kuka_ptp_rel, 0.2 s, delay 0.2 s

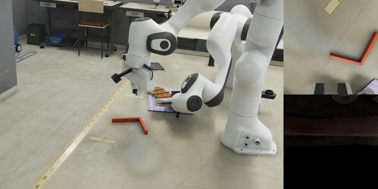R joints 76 63 -6 74 -38 98 -33, 380 127 38, 43 -82 -37, 88 47 0, 6. L joints 12 -8 -27 149 -6 38 32, 481 470 200, 0 0 -100, 68 -74 0, 17. Camera 202 1715 701, 19 -91 -37, -97 -23 7

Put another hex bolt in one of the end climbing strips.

R: PTP_REL {A1 0.01, A2 -0.13, A3 0.00, A4 0.09, A5 -0.01, A6 0.03, A7 -0.02}
R: GRIP(21.0)
